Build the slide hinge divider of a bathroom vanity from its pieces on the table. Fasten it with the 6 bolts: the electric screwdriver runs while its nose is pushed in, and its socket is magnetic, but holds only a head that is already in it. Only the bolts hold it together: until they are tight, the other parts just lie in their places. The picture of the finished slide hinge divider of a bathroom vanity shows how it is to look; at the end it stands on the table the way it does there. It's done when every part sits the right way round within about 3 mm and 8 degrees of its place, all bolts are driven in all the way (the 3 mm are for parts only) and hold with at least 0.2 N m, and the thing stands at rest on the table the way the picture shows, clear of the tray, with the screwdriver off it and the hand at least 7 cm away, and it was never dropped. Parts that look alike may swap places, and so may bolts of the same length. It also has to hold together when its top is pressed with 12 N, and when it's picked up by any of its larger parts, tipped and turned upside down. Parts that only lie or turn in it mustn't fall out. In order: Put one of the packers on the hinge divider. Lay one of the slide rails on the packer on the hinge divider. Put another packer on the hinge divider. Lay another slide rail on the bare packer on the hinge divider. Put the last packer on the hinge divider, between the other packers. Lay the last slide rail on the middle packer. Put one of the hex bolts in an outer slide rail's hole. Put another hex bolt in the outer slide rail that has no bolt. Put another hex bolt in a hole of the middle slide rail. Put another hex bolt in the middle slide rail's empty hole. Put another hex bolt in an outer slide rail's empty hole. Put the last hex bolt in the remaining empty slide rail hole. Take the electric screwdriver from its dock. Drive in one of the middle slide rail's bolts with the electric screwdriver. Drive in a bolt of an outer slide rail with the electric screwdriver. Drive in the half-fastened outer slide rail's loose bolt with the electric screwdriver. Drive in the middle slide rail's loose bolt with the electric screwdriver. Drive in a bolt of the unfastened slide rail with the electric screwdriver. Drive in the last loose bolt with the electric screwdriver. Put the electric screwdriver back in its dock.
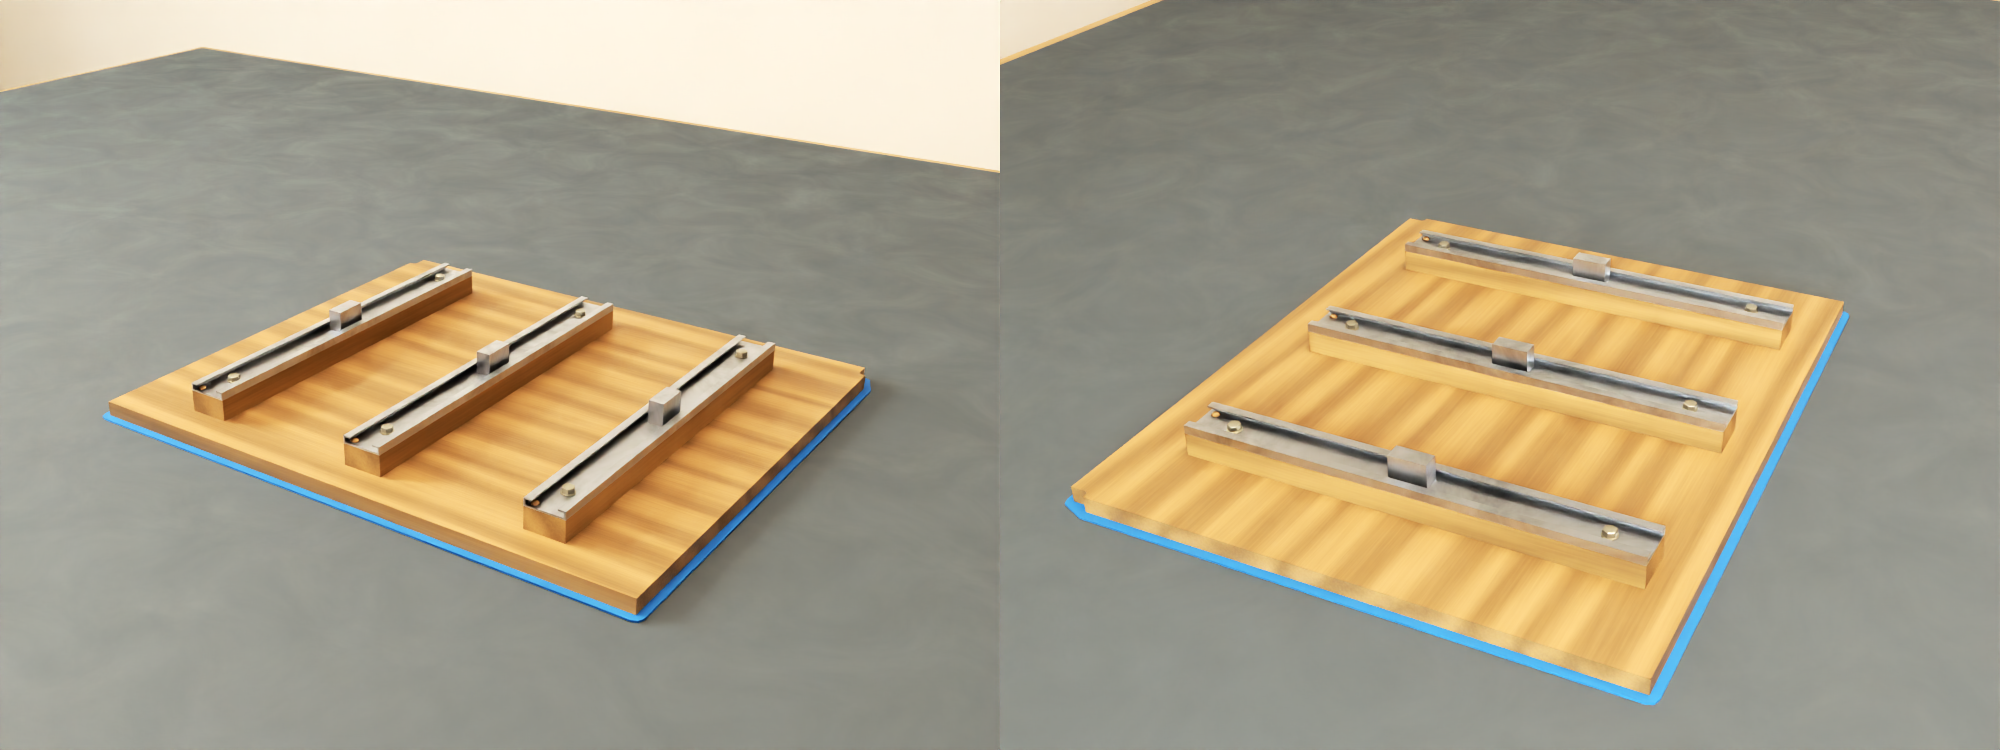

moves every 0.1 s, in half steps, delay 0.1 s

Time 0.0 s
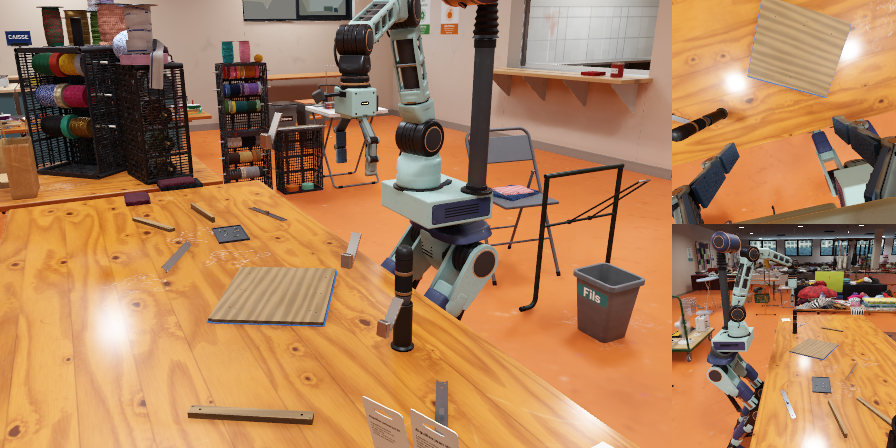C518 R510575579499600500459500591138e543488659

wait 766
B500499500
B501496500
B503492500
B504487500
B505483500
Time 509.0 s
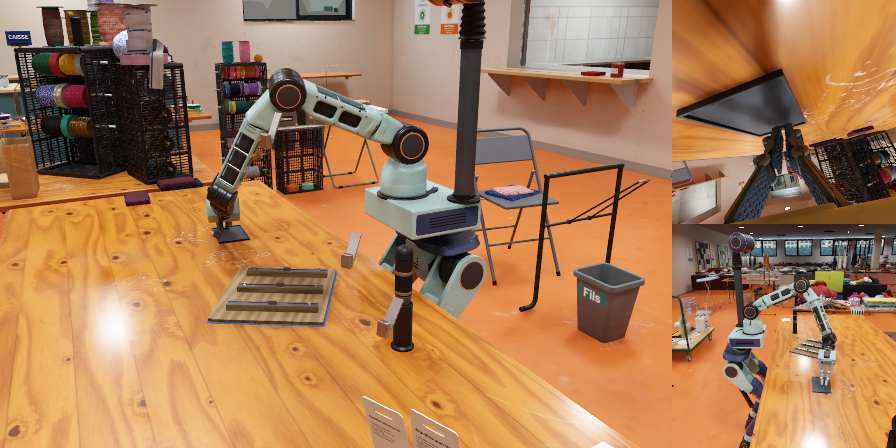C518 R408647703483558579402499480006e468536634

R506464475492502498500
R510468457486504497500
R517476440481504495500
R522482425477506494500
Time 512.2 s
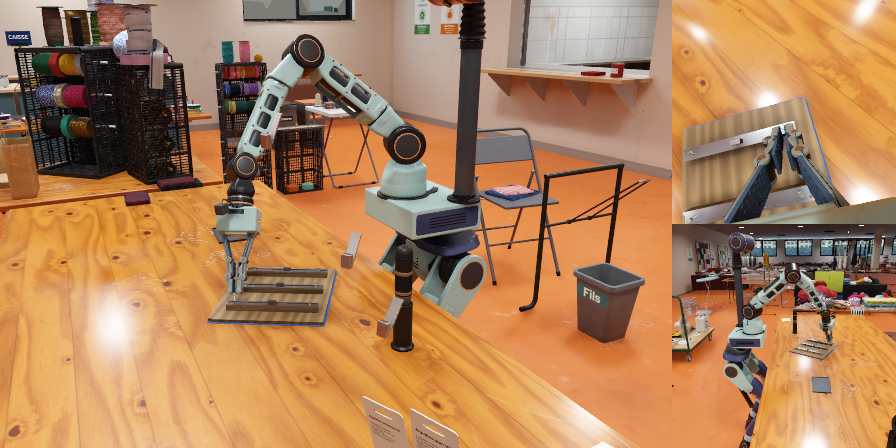C518 R439640564496587451401501510006e478516648

hold
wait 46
R500502502
R499506504
R501508504
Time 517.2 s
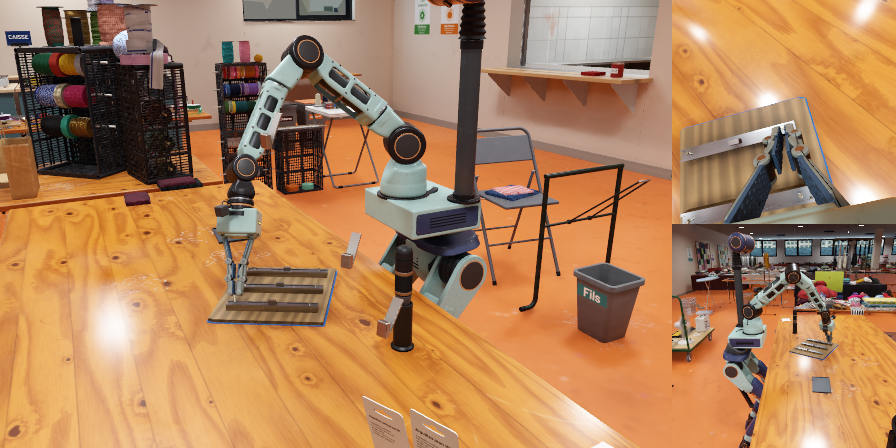C518 R439641565495587451401500510006e477517648

R501510502
R500510500
R500500500
hold
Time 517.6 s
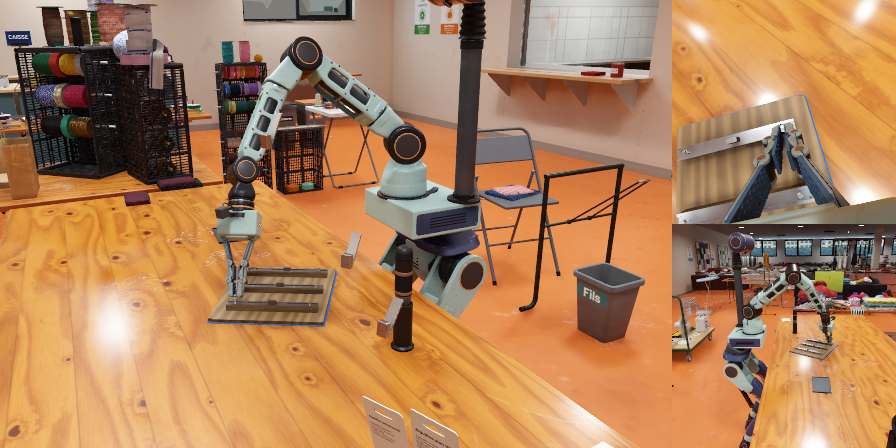C518 R439642565495587451400500510006e477518649

hold
hold
hold
hold
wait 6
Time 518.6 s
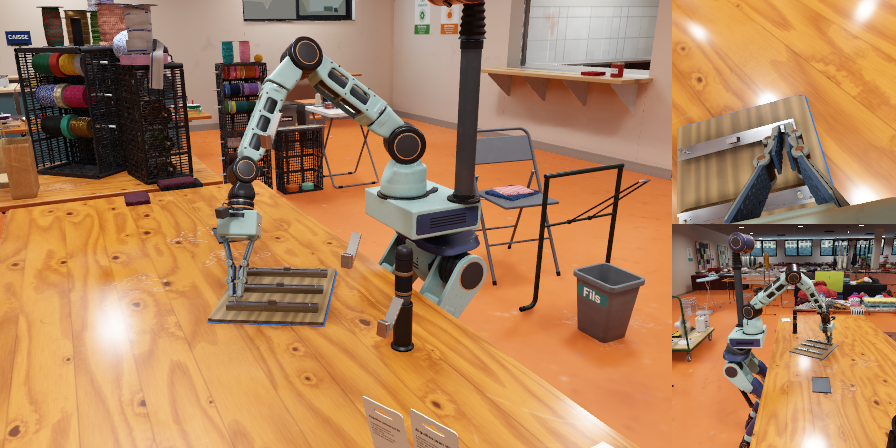C518 R439642565496587451401500510006e477518649

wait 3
R498504500
R498506500
R500500500
hold
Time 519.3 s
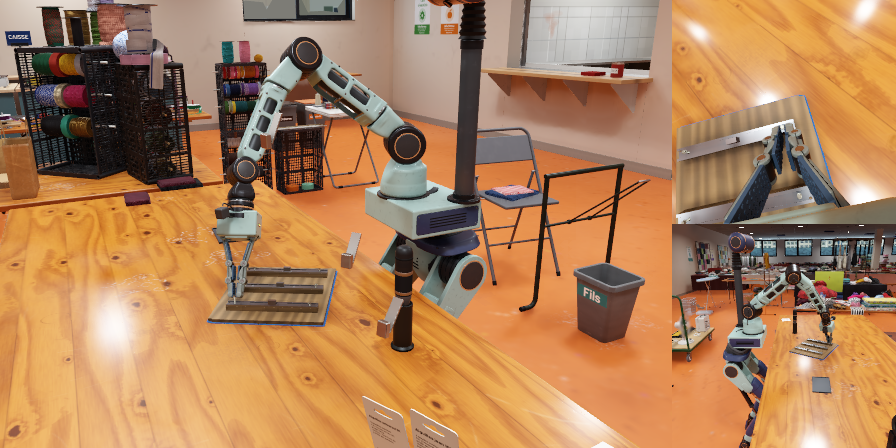C518 R439643565496587451401501510006e476518649

hold
hold
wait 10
R500502498
R500506498
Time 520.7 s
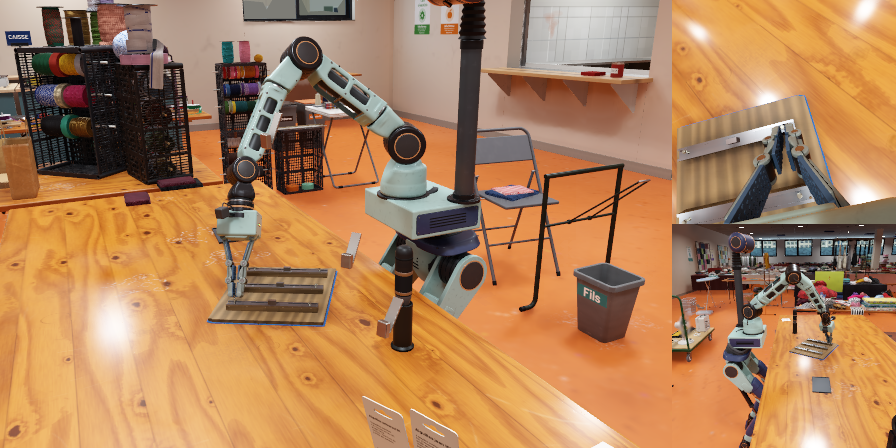C518 R439642565496587451401500510006e477518649

R500508500
R500506500
hold
hold
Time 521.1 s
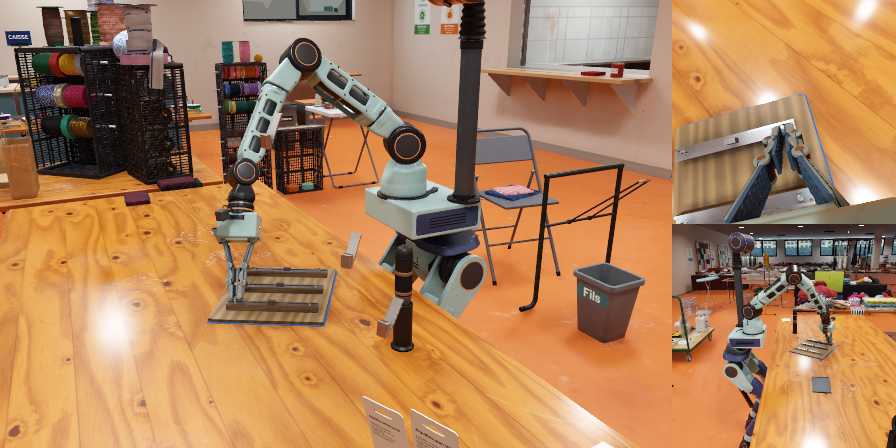C518 R439644565496587451400501510006e476518648

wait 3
R500500500500500500509
hold
R498498500
hold
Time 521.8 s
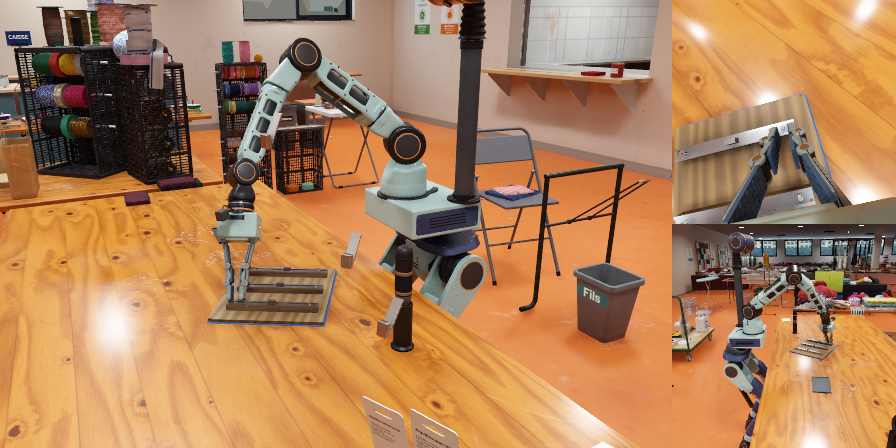C518 R439644565496587451401501510014e476518648

hold
hold
hold
hold
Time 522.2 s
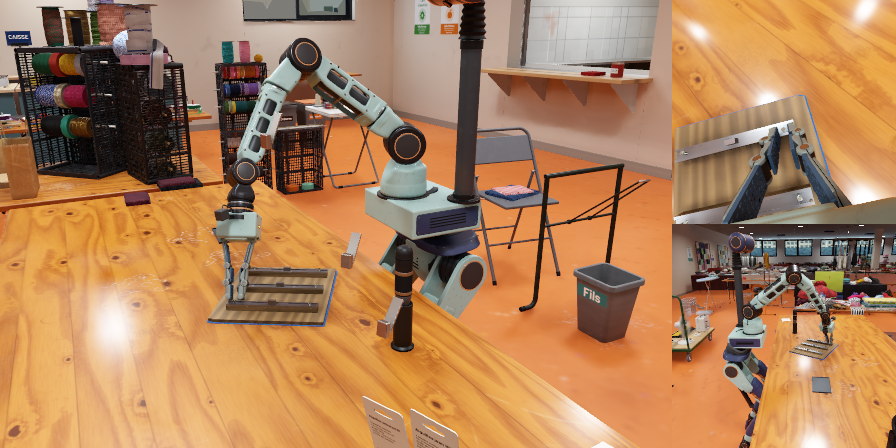C518 R439643565496587451401500510015e476518648

hold
hold
hold
hold
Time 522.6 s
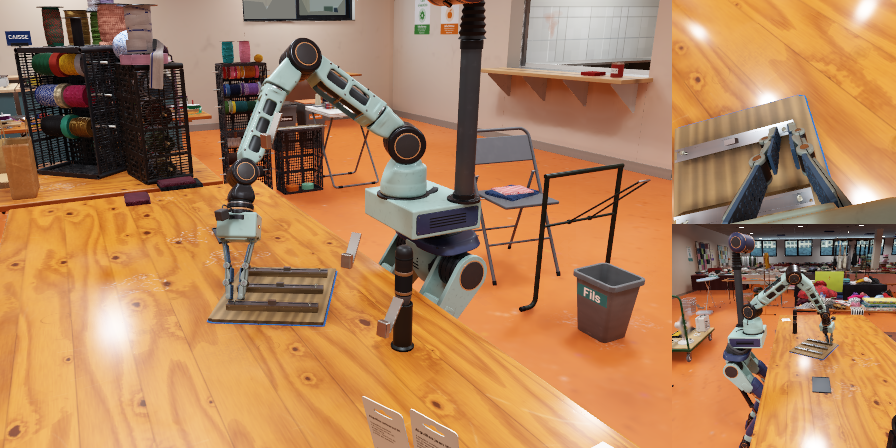C518 R439643565496587451401500510015e476518648

hold
hold
hold
hold
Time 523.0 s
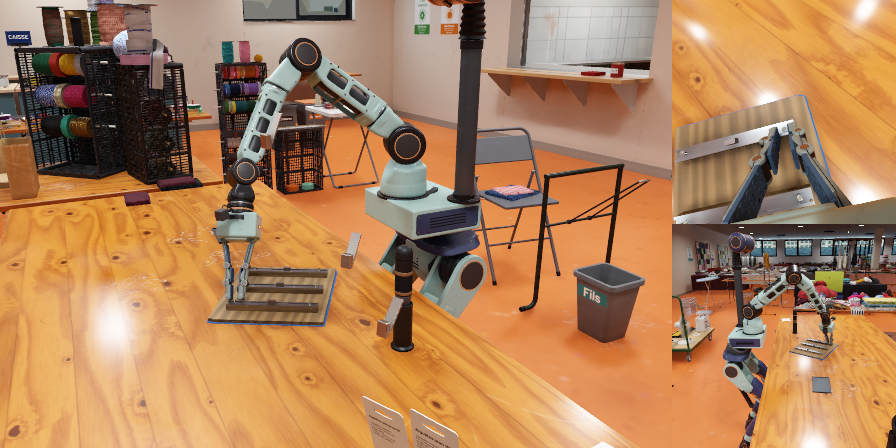C518 R439643565496587451401501510015e476518648

hold
hold
hold
hold
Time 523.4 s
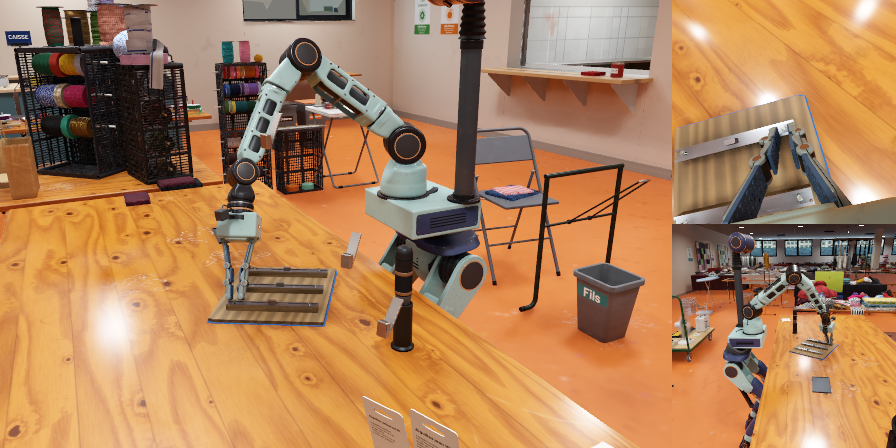C518 R439643565496587451401501510015e476518648

hold
hold
hold
hold
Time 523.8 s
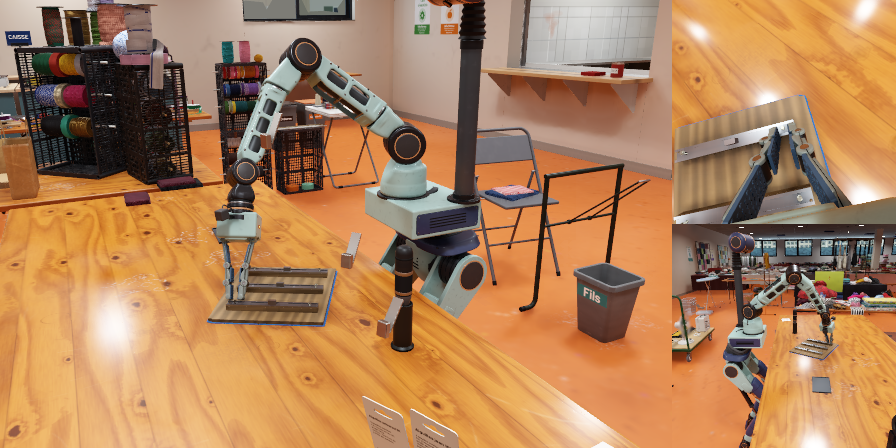C518 R439643565496587451401501510015e476518648

hold
hold
hold
hold
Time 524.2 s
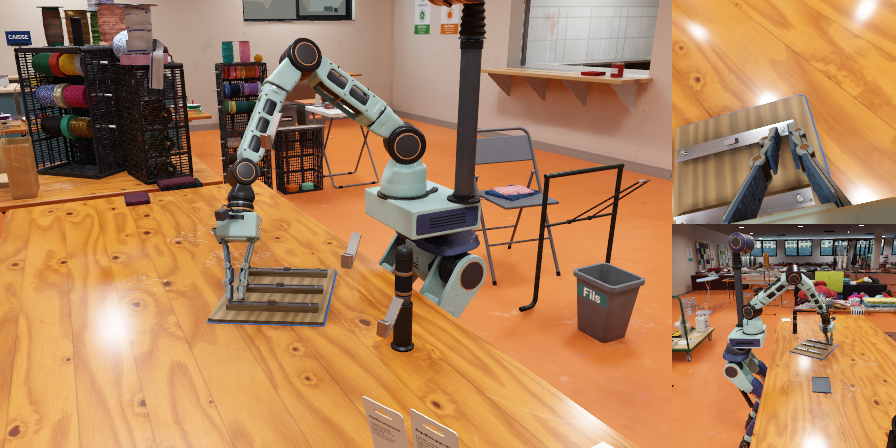C518 R439643565496587451401501510015e476518648

hold
hold
hold
hold
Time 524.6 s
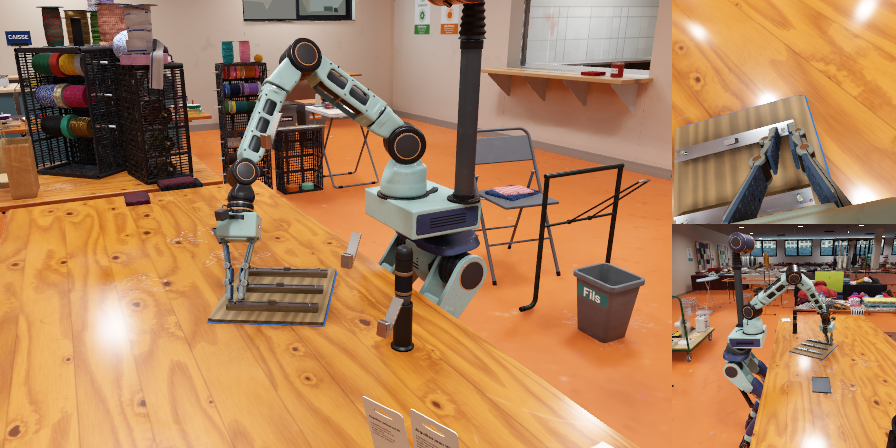C518 R439643565496587451401501510015e476518648

hold
hold
hold
hold
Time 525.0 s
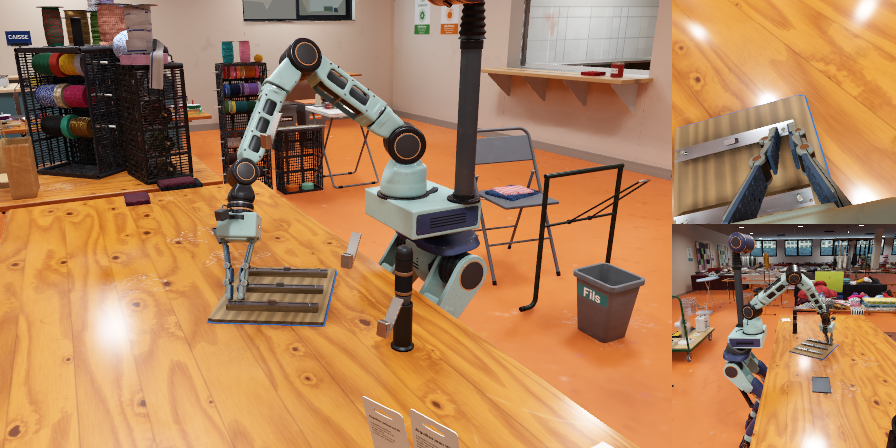C518 R439643565496587451401501510015e476518648

hold
hold
hold
hold
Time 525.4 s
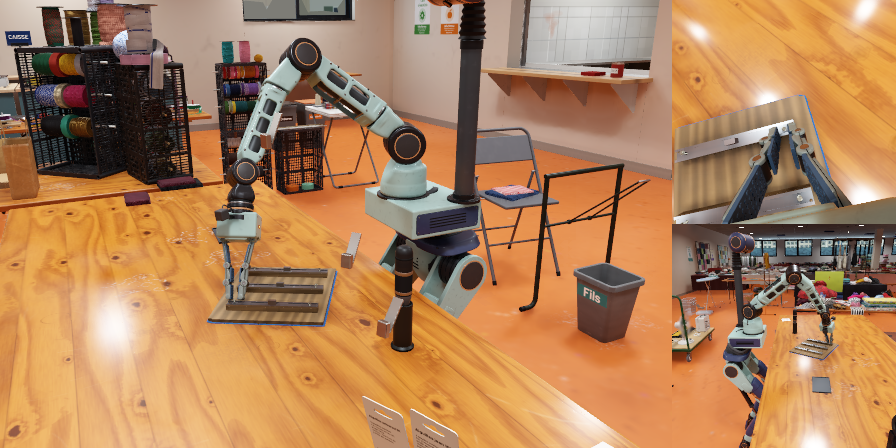C518 R439643565496587451401501510015e476518648

hold
hold
hold
hold
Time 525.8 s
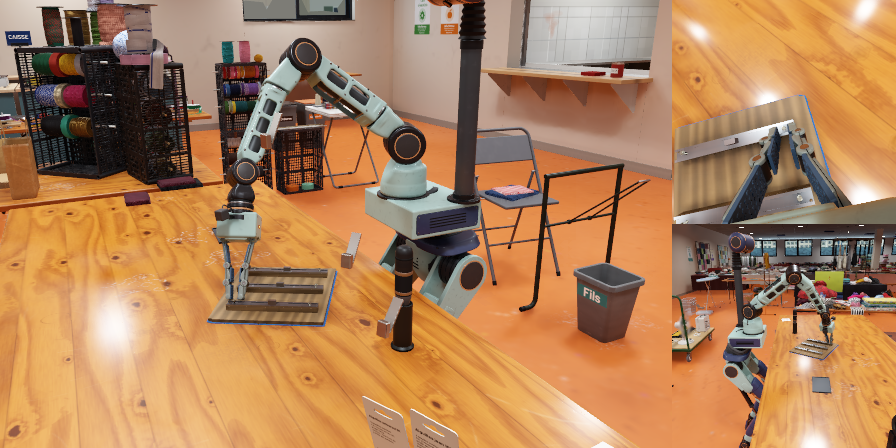C518 R439643565496587451401501510015e476518648

hold
hold
hold
hold
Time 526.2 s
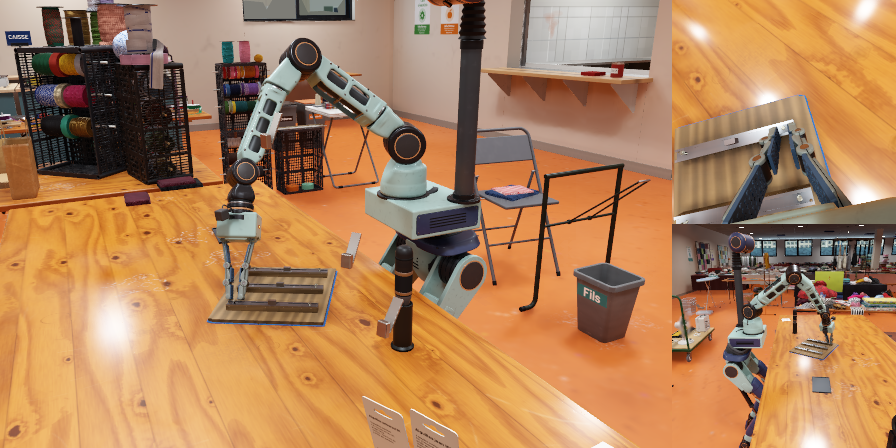C518 R439643565496587451401501510015e476518648

hold
hold
hold
hold
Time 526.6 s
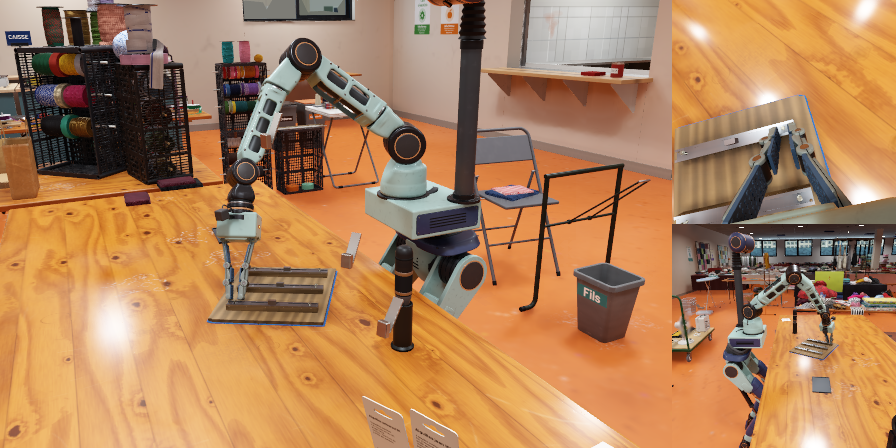C518 R439643565496587451401501510015e476518648

hold
hold
R500500500500500500540
R500498500500500500540
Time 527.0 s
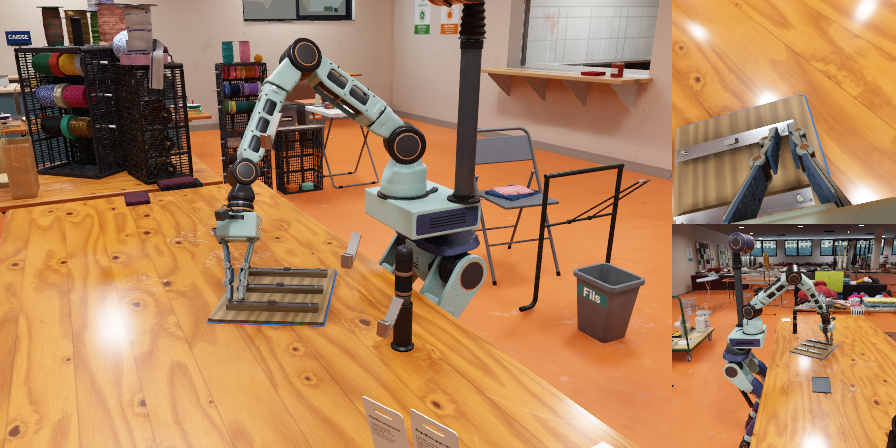C518 R439643565496587451401501510015e476518648

R500492500500500500540
R500480500500500500534
R502468500
R509458496502500500500
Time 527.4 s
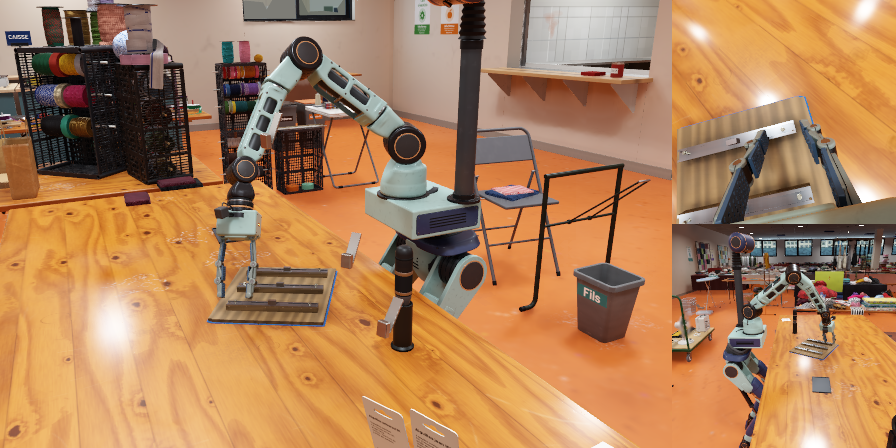C518 R439641565495587451401500510061e477517648

R519448490504502501500
R532444485504504499500
R542444481506508499500
R556446474509510498500
